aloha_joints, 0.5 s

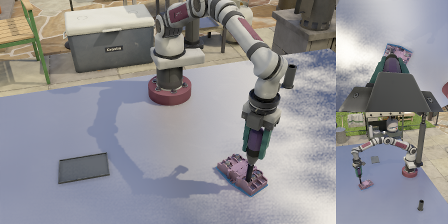R joints -8 54 54 -25 87 37, 528 78 145, -1 0 -100, -81 -59 1, 34. Camera 1089 -298 744, -78 21 -59, 27 96 -1
[-0.146, 0.937, 0.939, -0.440, 1.512, 0.649, 0.43]

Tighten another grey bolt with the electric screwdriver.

[-0.147, 0.940, 0.945, -0.437, 1.500, 0.656, 0.30]
